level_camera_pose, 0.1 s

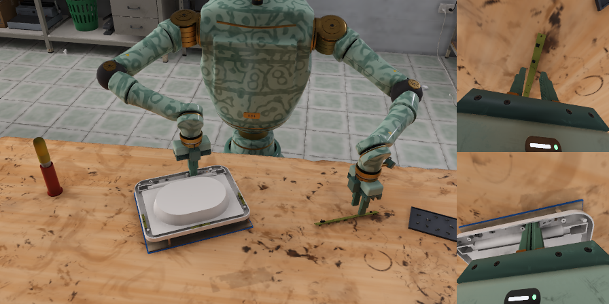R -113 884 1069, 0 100 1, 95 0 32, 1. L 388 893 916, 0 100 0, 26 0 -97, 29. Base. Camera 937, 0 60 80, 100 0 0
R472721517500600501595500532001 L597723479500600500526500403029 B500500500

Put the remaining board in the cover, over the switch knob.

R473721518500600500595500532005
